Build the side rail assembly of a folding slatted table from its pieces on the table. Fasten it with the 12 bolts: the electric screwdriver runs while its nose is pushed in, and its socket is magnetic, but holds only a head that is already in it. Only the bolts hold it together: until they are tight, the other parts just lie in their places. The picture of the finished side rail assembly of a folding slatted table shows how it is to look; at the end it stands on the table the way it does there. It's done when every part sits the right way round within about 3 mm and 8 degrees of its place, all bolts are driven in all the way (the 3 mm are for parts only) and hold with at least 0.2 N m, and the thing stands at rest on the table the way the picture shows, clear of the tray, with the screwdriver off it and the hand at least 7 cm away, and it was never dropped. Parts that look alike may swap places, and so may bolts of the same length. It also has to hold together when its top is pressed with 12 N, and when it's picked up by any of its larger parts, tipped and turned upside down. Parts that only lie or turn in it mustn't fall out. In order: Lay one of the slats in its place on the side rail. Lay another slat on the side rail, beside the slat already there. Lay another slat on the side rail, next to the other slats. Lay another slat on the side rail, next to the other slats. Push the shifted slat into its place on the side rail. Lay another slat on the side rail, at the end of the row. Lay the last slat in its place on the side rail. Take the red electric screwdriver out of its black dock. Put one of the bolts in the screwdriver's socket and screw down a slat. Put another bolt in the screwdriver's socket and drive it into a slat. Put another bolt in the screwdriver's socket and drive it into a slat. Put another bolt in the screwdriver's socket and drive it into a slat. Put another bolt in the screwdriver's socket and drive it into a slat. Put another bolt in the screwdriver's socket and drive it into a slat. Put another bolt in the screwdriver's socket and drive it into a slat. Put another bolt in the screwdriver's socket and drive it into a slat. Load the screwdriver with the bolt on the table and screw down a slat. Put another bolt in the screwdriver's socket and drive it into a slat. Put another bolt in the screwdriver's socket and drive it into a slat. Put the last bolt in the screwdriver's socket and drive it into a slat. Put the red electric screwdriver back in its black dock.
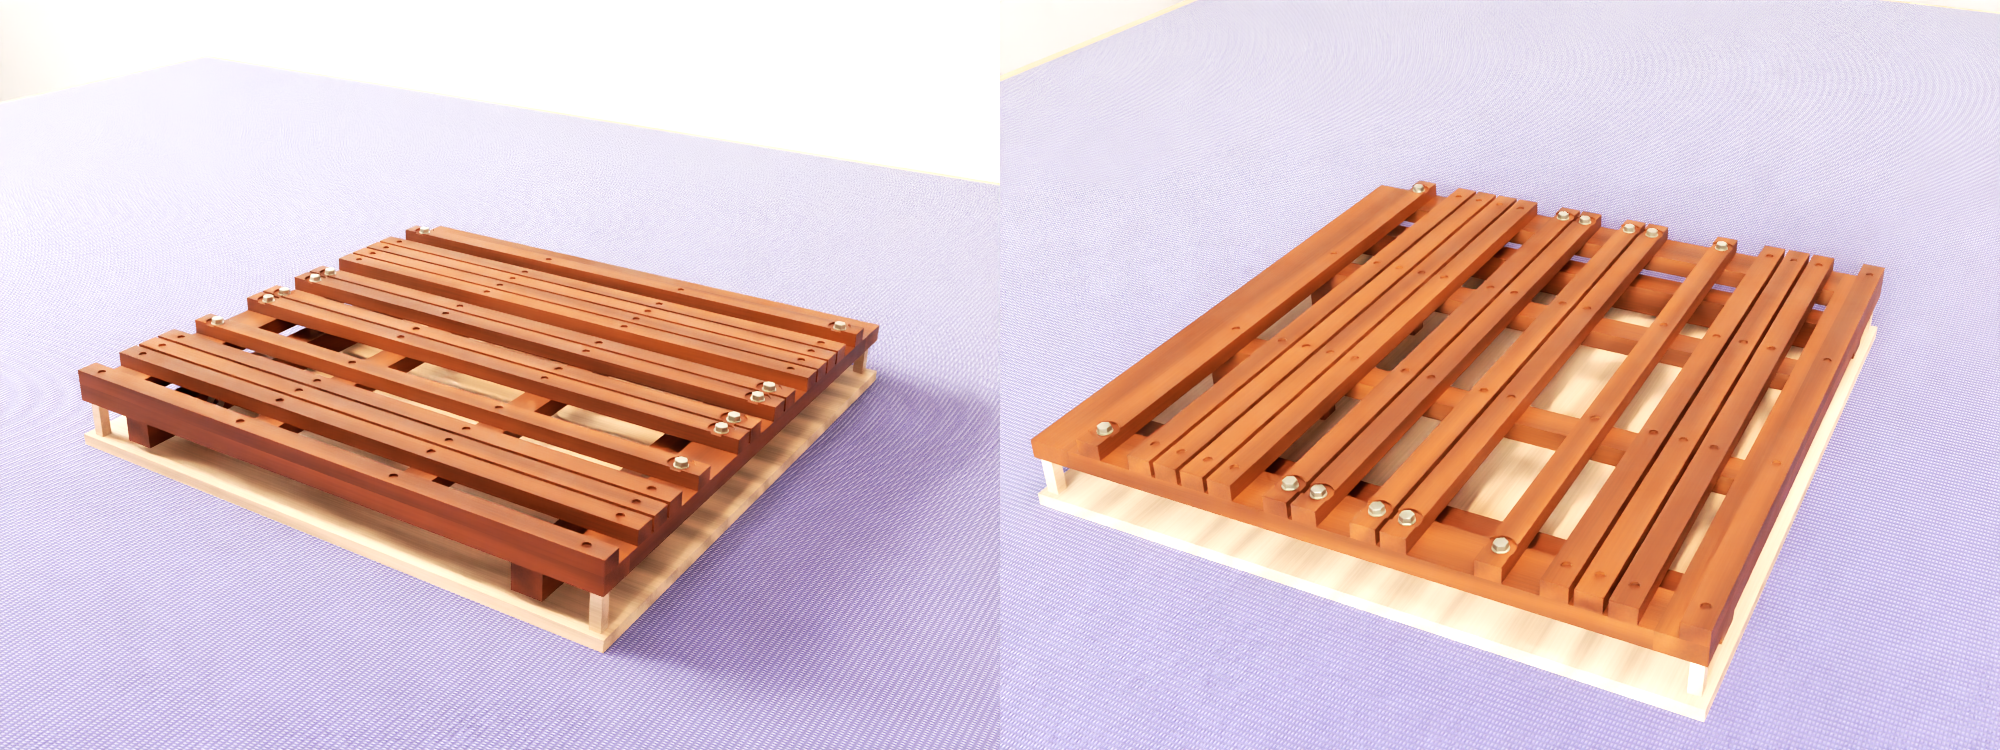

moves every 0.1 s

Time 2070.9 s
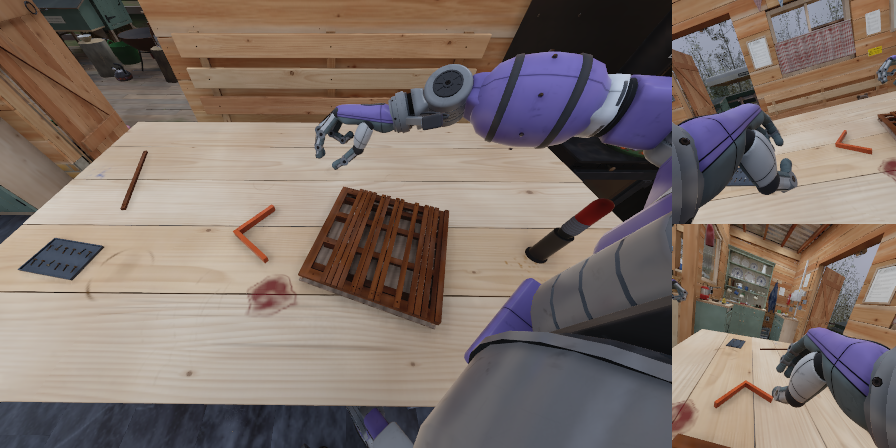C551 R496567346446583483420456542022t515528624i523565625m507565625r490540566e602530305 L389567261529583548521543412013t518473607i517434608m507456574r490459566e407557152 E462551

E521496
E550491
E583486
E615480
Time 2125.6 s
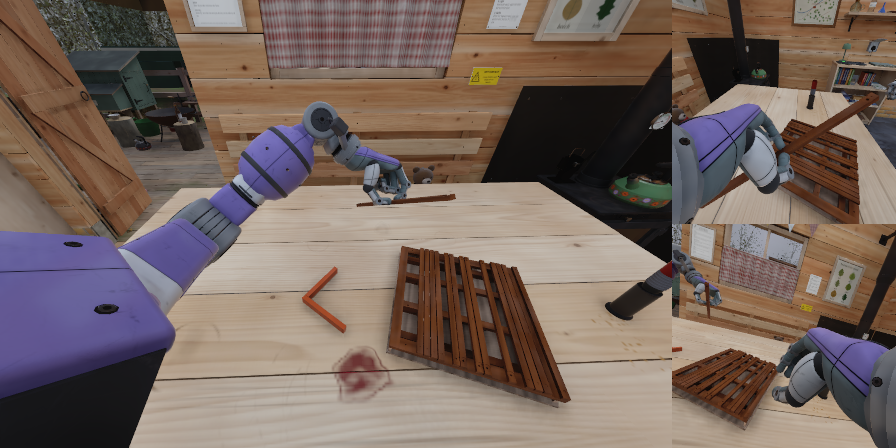C539 R615568257471583548521456587022t515528624i523565625m507565625r490540566e600530144 L535562347529581449410505457001t518464606i518442607m507455563r490457555e447559321 E538538

B520467500
B518471500
B517474500
B514478500
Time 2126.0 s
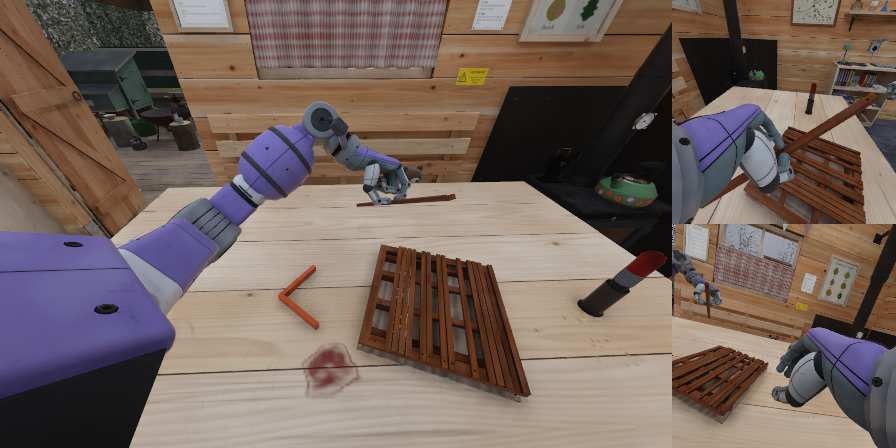C537 R614569259471583548522456587022t515528624i523565625m507565625r490540566e599532146 L534564349529581449410505457001t518464606i518442607m507455563r490457555e446561324 E538538

B511482500
B509485500
B507490500
B503495500
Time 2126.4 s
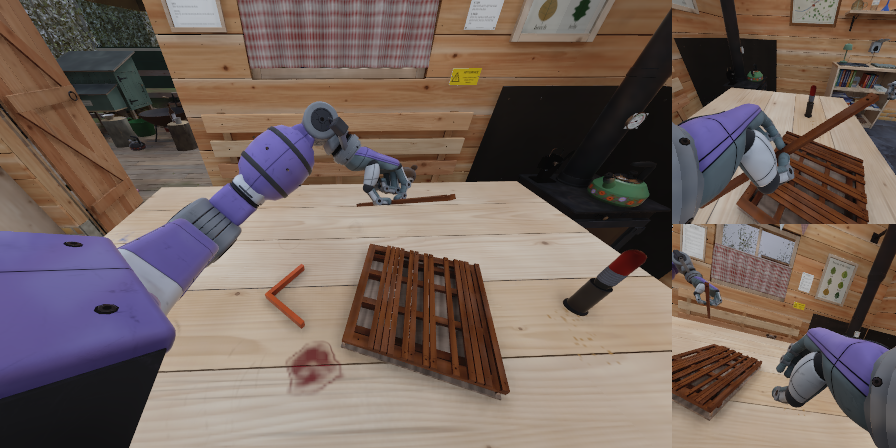C538 R611572258471583548521456587022t515528624i523565625m507565625r490540566e596534145 L531566348529581449410505457001t518464606i518442607m507455563r490457555e443563323 E538538

hold
hold
hold
hold
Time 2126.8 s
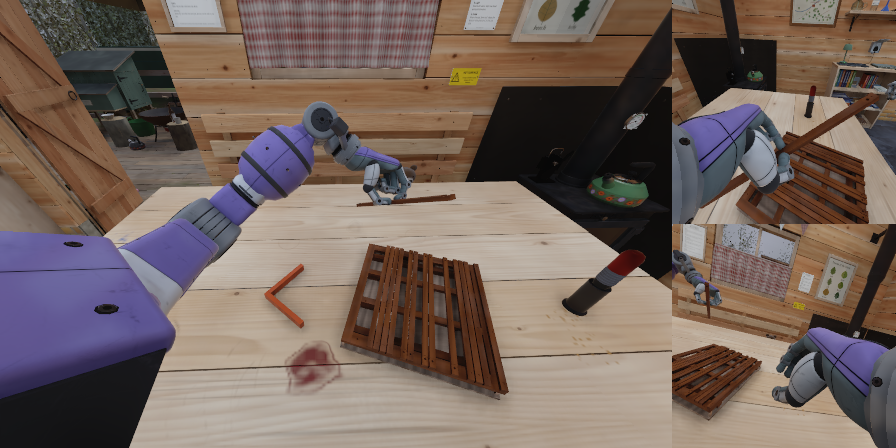C538 R610572258471583548521456587022t515528624i523565625m507565625r490540566e596534145 L530566348529581449410505457001t518464606i518442607m507455563r490457555e443563323 E538538

hold
hold
hold
hold
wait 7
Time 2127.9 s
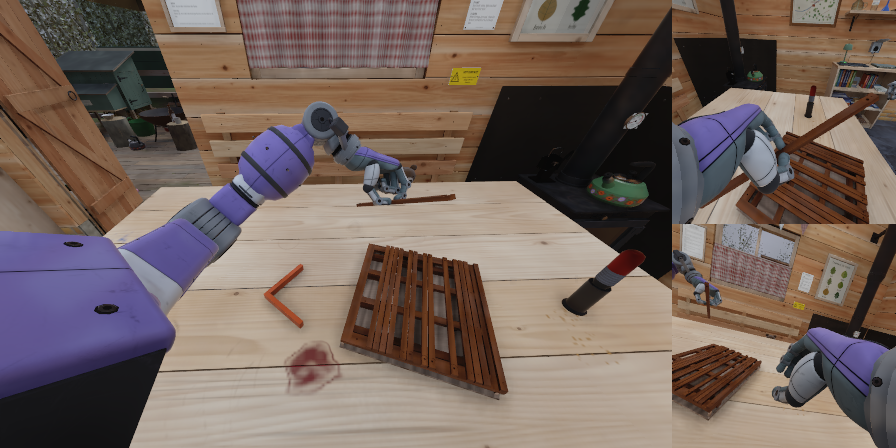C538 R610572258471583548521456587022t515528624i523565625m507565625r490540566e595534144 L530566348529581449410505457001t518464606i518442607m507455563r490457555e442563322 E538538

L499504498502502499500
L497510495506506498500
L495517493510510497500
L495521491513512496500
